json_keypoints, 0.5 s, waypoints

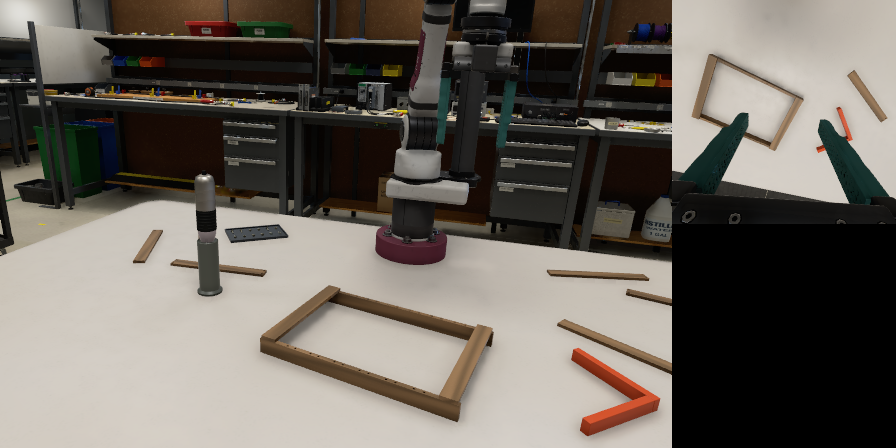R 333 119 328, 0 -1 -100, -16 99 -1, 80. Camera 1126 136 428, -91 -27 -31, -29 96 3
{"arm": {"points": [332.3, 120.3, 447.6, 340.8, 69.5, 328.3, 324.6, 168.2, 327.0]}}

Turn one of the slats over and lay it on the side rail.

{"arm": {"points": [264.4, 266.1, 351.9, 291.8, 224.6, 231.8, 236.1, 307.6, 232.0]}}
